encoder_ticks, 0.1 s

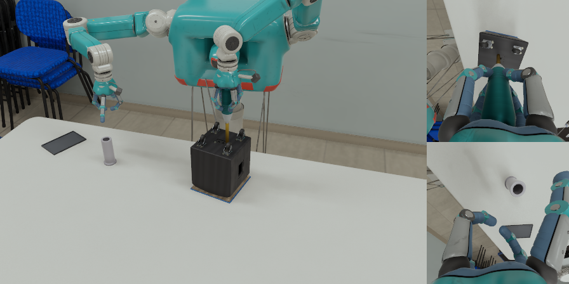R joints 30 84 -29 126 -94 91 -54, 340 -391 950, 0 -1 -100, 20 -98 1, 11, tips 0 -12 111, 96 0 108, 0 12 111, -94 0 110. L joints 131 33 -120 93 -42 60 96, 440 66 1066, 1 0 -100, 79 62 1, 26, tips 0 20 122, 20 0 122, 0 -20 122, -21 0 122. Torso joints 460. Base. Camera 1589 264 1693, -82 -17 -55, -20 98 -1
2387,3005,1720,3484,981,3082,1433,11,0,-12,111,96,0,108,0,12,111,-94,0,110,3541,2426,681,3107,1572,2727,3140,26,0,20,122,20,0,122,0,-20,122,-21,0,122,460,0,0,2048

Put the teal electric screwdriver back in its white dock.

2389,3004,1719,3483,981,3083,1433,11,0,-12,111,95,0,109,0,12,111,-97,0,107,3536,2424,678,3108,1570,2723,3140,11,1,-10,102,-21,2,86,2,21,88,19,2,88,460,0,0,2048
